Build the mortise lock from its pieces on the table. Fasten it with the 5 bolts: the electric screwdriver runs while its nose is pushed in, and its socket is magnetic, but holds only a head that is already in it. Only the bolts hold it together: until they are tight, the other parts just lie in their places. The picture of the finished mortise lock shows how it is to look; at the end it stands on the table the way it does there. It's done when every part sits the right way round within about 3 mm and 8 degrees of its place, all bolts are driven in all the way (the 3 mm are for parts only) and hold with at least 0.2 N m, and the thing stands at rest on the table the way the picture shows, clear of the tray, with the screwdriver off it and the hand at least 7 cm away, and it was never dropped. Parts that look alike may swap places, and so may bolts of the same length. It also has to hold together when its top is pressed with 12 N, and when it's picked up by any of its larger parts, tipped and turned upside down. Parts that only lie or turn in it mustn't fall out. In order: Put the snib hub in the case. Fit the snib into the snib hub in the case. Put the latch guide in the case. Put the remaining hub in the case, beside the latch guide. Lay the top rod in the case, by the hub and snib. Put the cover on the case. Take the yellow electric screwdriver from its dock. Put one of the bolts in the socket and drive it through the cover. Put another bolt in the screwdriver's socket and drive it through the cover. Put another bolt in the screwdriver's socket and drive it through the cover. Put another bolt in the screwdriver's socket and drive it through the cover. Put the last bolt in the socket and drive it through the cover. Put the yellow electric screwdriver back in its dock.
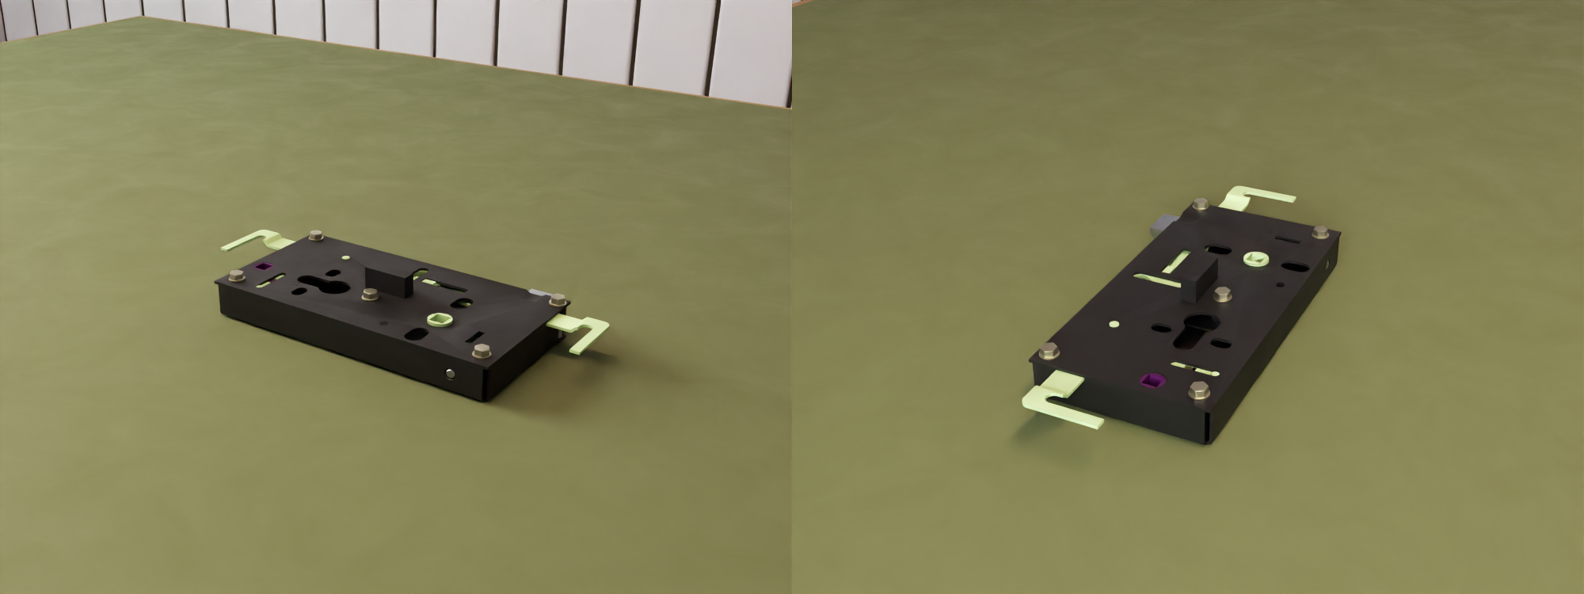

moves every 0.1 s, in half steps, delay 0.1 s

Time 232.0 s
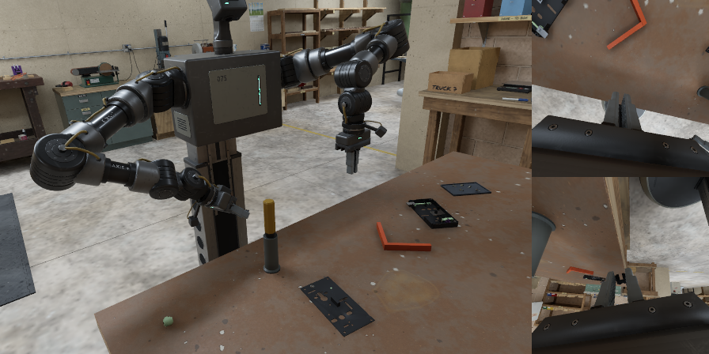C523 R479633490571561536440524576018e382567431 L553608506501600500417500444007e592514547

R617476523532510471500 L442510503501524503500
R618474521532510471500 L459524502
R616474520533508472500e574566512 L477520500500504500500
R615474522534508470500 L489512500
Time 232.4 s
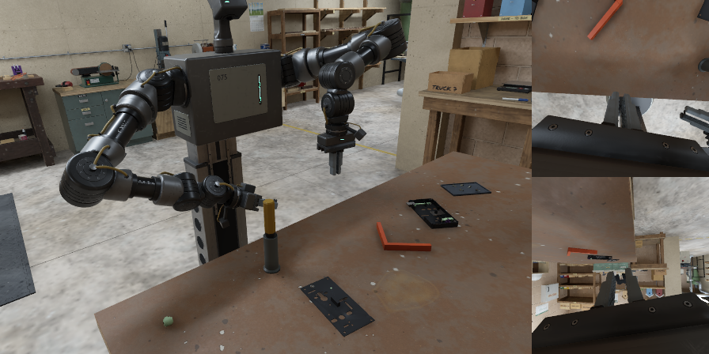C523 R502628495583537542449516585018e396579432 L544611506500600500411500454007e588516540

R615476522534506470500
R613476521533506472500e585568530
R609476522530504475500
R601480521526502480500
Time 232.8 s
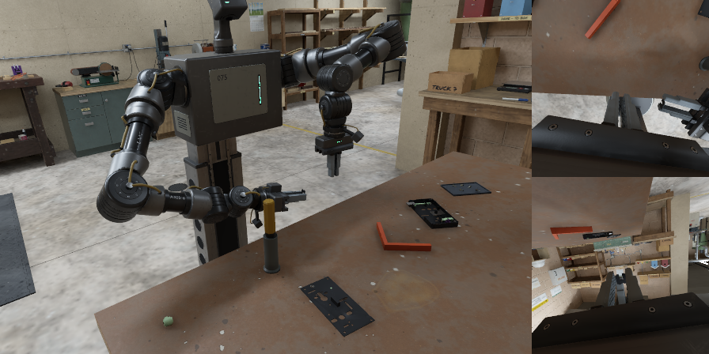C523 R525623499589511545454505589018e412593438 L544612506500600500411500454007e588516540

R587488525518502485500 L500500500
R573494528
R560498528503502497500
R549500524
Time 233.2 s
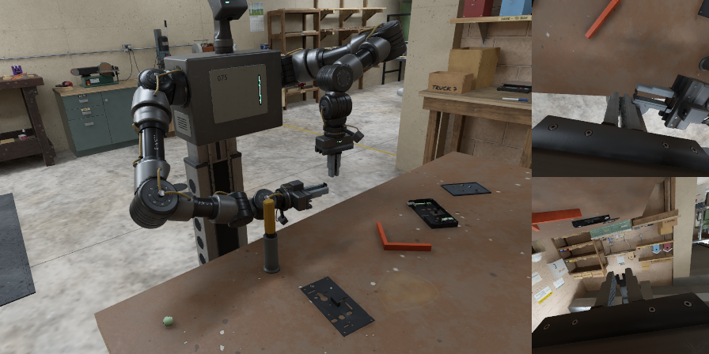C523 R540621504589501545455500589018e426599444 L544612506500600500411500454007e588516540

R530502517
R516500510
hold
hold
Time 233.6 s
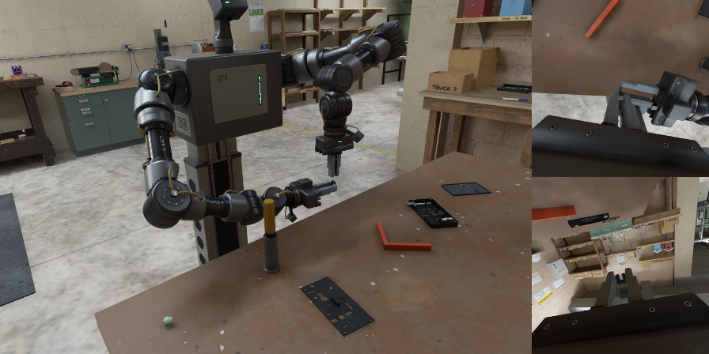C523 R545621507589501545455500589018e430601446 L544612506500600500411500454007e588516540

hold
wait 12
L500504500
L502512501499500502500
L502518501
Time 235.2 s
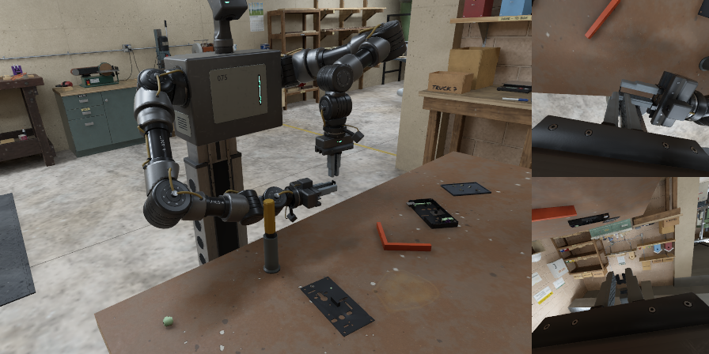C523 R545621507589501545455500589018e430601446 L544613506500600500411500454007e588517540

L502522501
L500520500500502500500
L498514499
L498506499
